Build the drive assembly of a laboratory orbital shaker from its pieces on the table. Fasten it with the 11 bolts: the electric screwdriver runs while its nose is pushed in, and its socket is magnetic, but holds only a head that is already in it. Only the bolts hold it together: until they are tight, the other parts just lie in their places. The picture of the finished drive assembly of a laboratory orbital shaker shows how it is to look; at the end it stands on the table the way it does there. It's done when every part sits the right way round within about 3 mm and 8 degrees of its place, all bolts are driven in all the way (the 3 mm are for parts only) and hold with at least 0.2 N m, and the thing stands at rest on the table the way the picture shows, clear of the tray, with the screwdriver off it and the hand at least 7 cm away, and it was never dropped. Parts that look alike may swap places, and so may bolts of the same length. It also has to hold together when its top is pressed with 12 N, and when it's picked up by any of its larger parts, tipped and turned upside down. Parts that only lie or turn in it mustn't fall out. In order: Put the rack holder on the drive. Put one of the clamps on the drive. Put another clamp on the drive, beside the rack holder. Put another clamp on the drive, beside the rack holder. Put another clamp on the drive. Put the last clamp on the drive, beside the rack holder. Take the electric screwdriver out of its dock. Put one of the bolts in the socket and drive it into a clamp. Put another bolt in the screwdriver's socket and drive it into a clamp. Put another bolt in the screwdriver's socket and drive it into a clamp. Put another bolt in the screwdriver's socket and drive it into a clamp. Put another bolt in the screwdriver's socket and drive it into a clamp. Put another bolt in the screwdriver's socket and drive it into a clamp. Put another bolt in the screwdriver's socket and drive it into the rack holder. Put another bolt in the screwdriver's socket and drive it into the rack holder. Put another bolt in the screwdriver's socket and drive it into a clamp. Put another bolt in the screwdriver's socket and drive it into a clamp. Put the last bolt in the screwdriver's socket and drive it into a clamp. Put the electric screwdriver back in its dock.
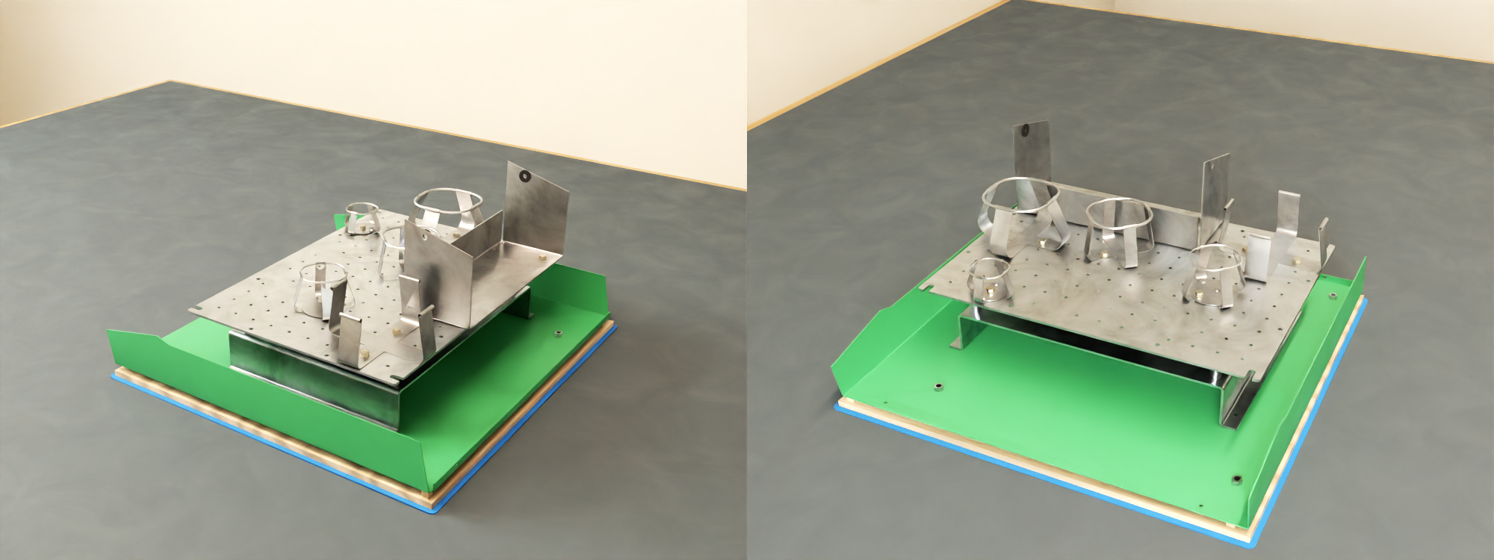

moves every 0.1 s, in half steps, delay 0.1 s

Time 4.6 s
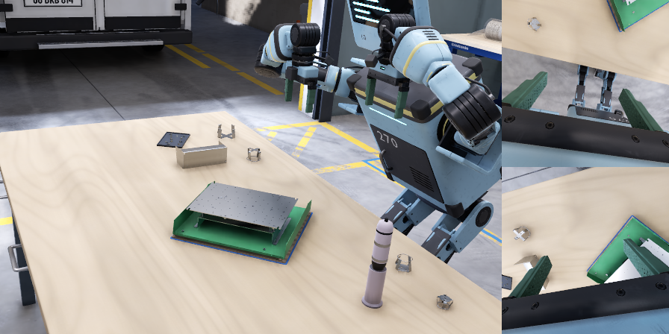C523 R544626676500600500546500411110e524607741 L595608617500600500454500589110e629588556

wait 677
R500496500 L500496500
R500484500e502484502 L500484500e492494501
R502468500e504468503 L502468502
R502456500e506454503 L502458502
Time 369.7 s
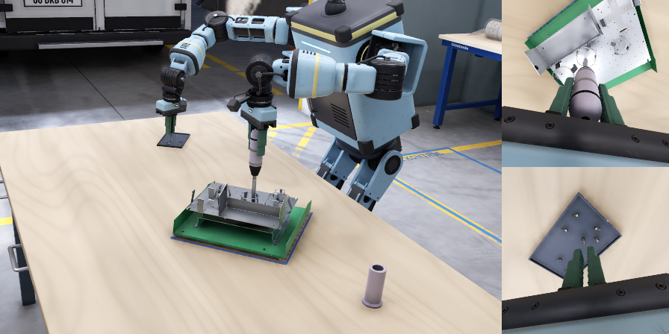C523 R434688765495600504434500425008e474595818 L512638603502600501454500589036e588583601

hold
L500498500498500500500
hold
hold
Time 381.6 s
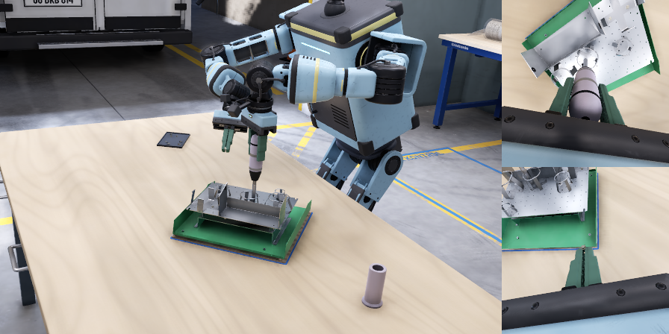C523 R490664670490566426401499513002e474618785 L513639603501600500454500589036e589584600

Re497492496 L497444510502500500500
L491450521506502499500
L482460535510502499500
L471476552512502498500
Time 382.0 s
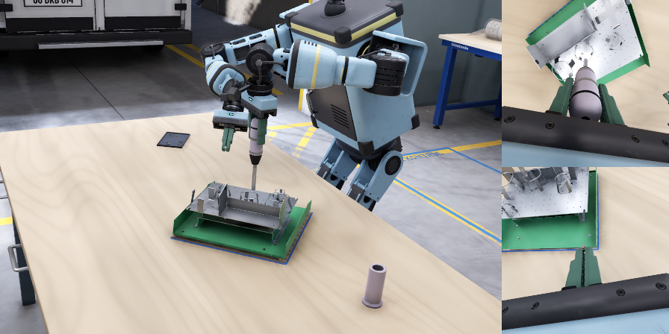C523 R490664670490566426401499513002e474617784 L511629608502600504454497589036e586580601

R500500500 L463482567514500498500
L456488582518500498500
L455490591520502497500e448496521
L454488593520502499500
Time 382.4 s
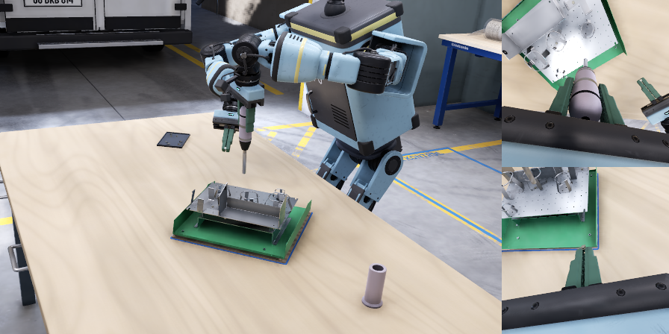C523 R490664670490566426401498513002e474618784 L502626624504598517455487588036e576579605

L454484591518502500500
L451478587518502500500
L454486583518502498500e446500535
L463490569516502498500
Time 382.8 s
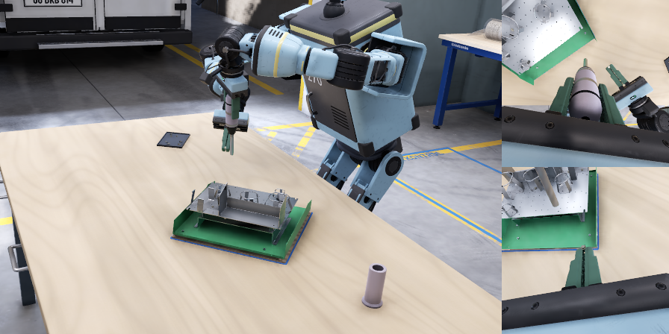C523 R490664670490566426401499513002e474618784 L492623643506595530456476586036e564580612

L473492554512500500500
L483506539510500499500
L490504528
L498512516
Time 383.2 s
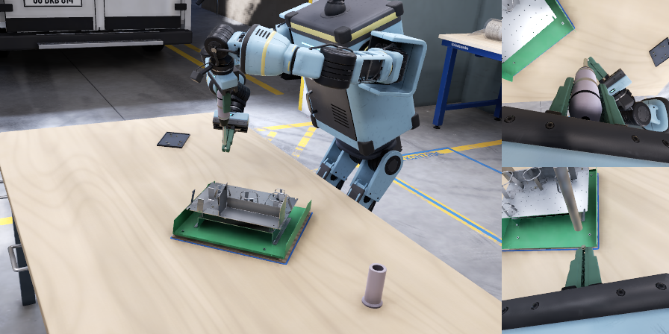C523 R490664670490566426401499513002e474617784 L487623653506593536456470585036e559581616

L501514510
hold
hold
L500498500
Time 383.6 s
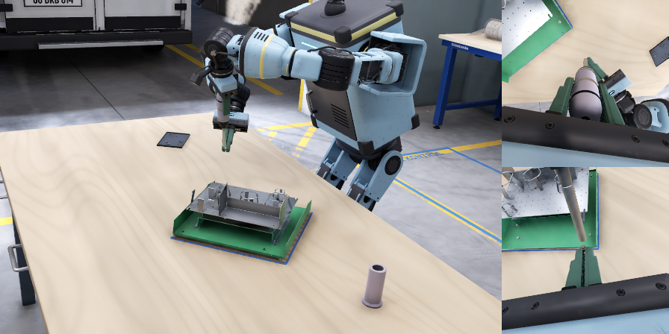C523 R490664670490566426401499513002e474617784 L488625654506593536456470585036e559582616

hold
L500498500502500500500
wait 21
L503500504
L503502508
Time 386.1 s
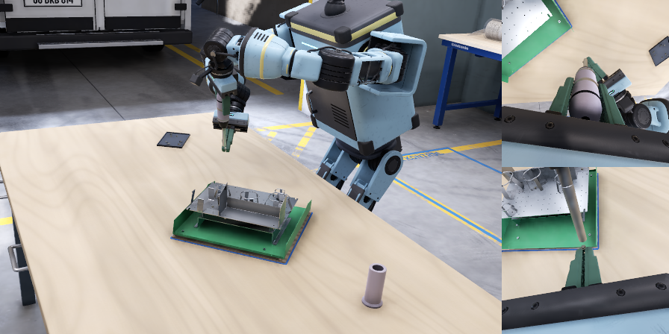C523 R490664670490566426401499513002e474617784 L488626654506593537456469584036e559583616

L503504508
L503504508
R500498500 L503504506
L502504502
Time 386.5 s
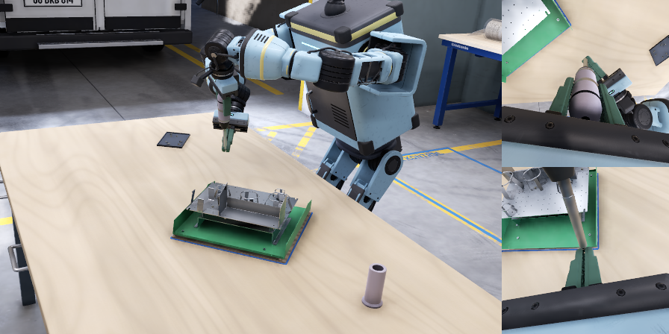C523 R490664670490566426401499513002e474617784 L488627656506593537456469584036e559583615

hold
L500502500
hold
L500502502
hold
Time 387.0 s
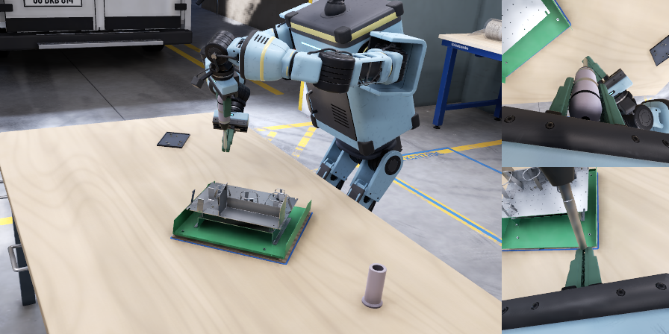C523 R490664670490567426401499513002e474617784 L488627656506593537456469584036e559584615

L500502500
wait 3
L500500500
L502496498
hold
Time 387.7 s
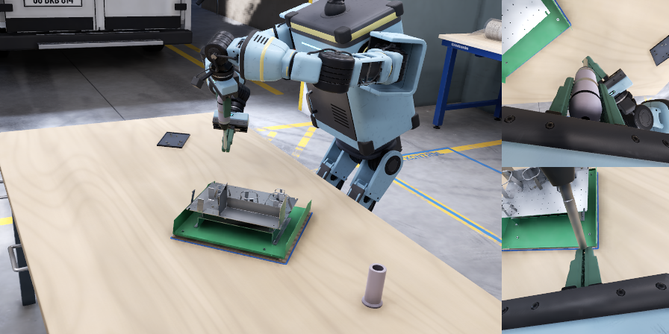C523 R490664670490567426401499513002e474617784 L488627656506593537456469584036e559584615

hold
R500500502 L500500500
L500502502
L500504502
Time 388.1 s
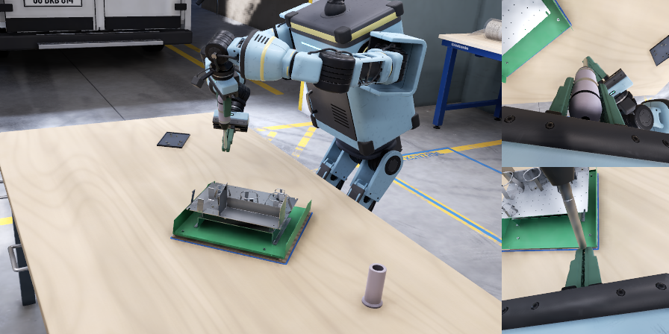C523 R490664670490566426401499513002e474617784 L488627655506593537456469584036e559584615

L500502502
hold
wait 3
L500502502
L501506504
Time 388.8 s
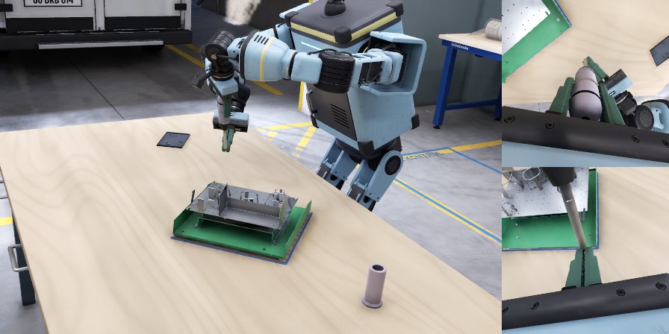C523 R490664670490567426401499513002e474617784 L488628656506593537456469584036e559584615

L501508504
L501508504e502496500
L501506504
L501504506
